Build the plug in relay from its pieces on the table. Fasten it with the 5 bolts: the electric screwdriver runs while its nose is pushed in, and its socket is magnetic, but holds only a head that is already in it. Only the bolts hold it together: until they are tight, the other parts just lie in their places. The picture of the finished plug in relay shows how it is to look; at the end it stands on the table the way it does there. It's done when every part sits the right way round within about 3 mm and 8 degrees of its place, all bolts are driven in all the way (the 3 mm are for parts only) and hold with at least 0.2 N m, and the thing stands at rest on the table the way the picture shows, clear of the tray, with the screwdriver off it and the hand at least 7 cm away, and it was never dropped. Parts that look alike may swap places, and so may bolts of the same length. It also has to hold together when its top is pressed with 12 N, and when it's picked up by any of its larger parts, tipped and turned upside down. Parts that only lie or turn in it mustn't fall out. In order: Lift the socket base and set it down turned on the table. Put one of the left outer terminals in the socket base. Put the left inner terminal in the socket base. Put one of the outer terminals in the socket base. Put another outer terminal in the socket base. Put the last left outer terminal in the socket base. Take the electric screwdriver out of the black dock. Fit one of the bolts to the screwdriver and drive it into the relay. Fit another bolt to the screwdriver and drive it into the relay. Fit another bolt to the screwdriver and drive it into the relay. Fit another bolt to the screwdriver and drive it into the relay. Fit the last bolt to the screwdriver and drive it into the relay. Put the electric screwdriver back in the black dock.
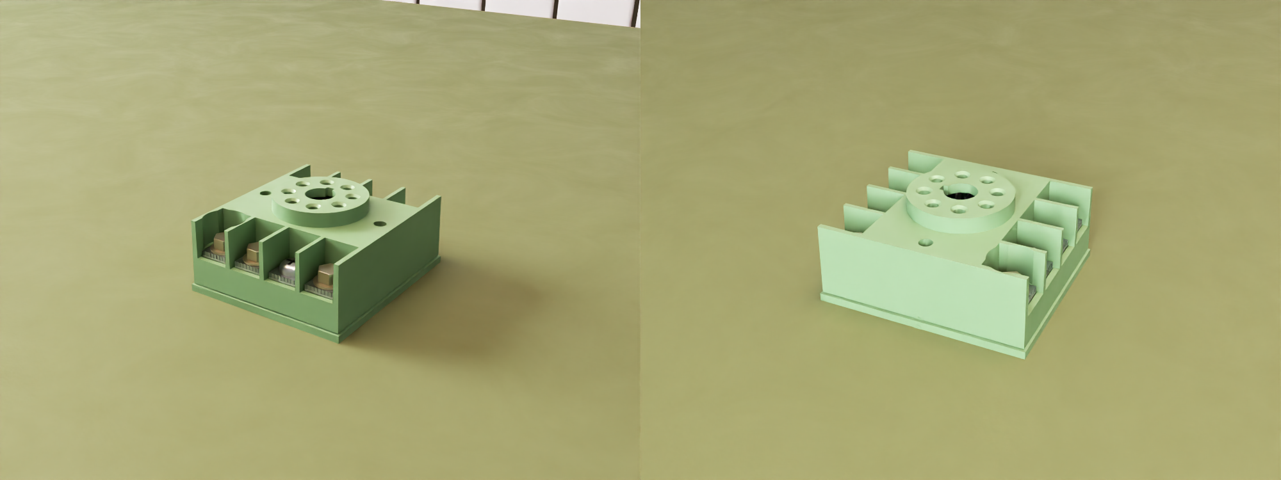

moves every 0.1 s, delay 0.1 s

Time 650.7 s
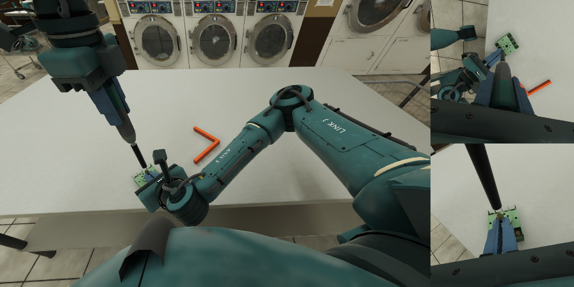C546 R453601314435548559568500574004e544553327 L454551315502600500502500600028e395510269 E483546

L500506500
L500504500
R500499500 L500503500
hold
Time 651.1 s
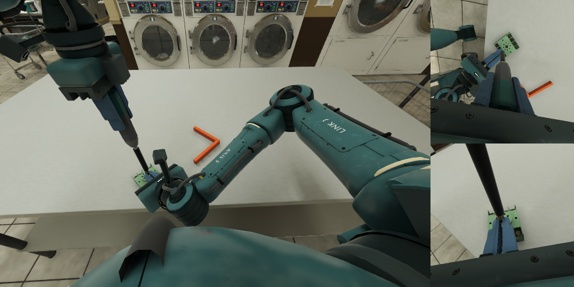C546 R453601314435548559568500574004e544553327 L454554315502600500502500600028e395511269 E483546

L499501499
hold
hold
L500499500
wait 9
L500500500
L500501500
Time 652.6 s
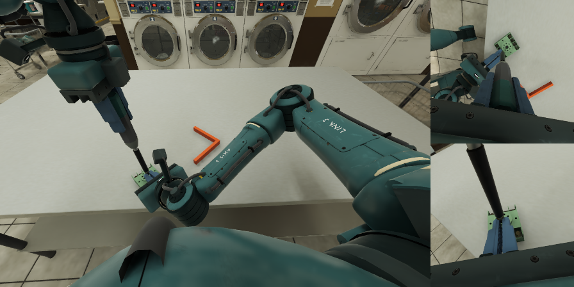C546 R453601314435548559568500574004e544553327 L454555315502600500502500600028e394512269 E483546

L500503500
L500505500
L500506500
hold
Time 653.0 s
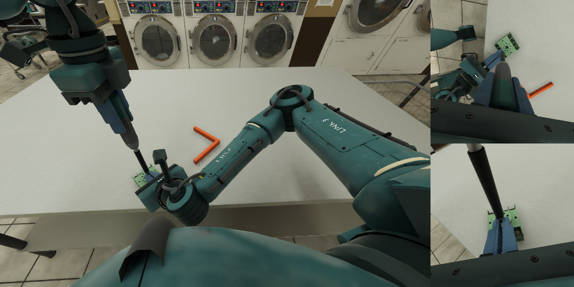C546 R453601314436549559568500574004e544553327 L454556315502600500502500600028e394512269 E483546

hold
L500503500
hold
L500504500
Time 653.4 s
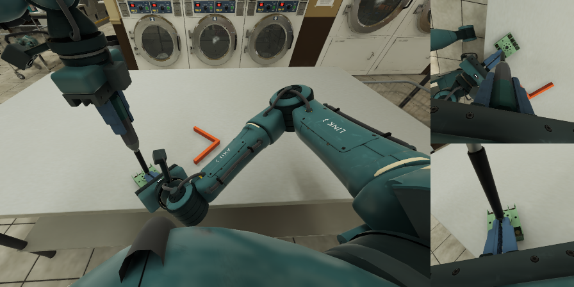C546 R453601314436549559568500573002e544553327 L454556315502600500502500600028e394513269 E483546

hold
hold
L500503500
hold
